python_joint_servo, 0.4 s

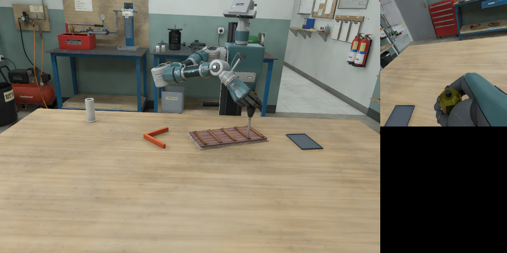R joints 72 50 -64 112 69 -50 81, 561 -3 172, -3 76 -65, 100 -1 -5, 0, tips 15 40 121, 24 48 123, 6 50 123, -10 44 55, -22 42 51. Torso joints 537. Base. Camera 1684 -306 527, -92 2 -38, 1 100 4
arm.servo_j([1.250, 0.869, -1.116, 1.963, 1.209, -0.874, 1.420])
arm.gripper.move(0.000)
arm.move_thumb(0.015, 0.040, 0.121)
arm.move_index(0.024, 0.048, 0.123)
arm.move_middle(0.006, 0.050, 0.123)
arm.move_ring(-0.010, 0.044, 0.055)
arm.move_little(-0.022, 0.042, 0.051)
torso.move(0.537)
base.move(0.000, 0.000, 0.000)

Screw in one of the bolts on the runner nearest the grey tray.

arm.servo_j([1.349, 0.746, -1.178, 1.946, 1.118, -1.076, 1.470])
arm.move_thumb(0.015, 0.070, 0.106)
arm.move_index(0.020, 0.039, 0.119)
arm.move_middle(0.004, 0.034, 0.112)
arm.move_ring(-0.010, 0.042, 0.057)
arm.move_little(-0.021, 0.041, 0.051)
